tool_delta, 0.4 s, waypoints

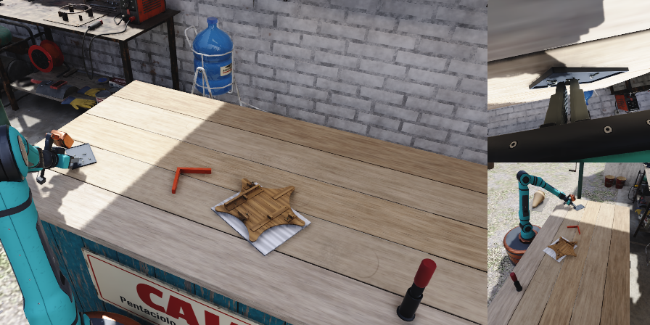R -643 947 1240, 28 57 77, -94 0 34, 6. Base. Camera 1732, 1 61 79, 100 -2 0

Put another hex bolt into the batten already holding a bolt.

R459473470506505504494
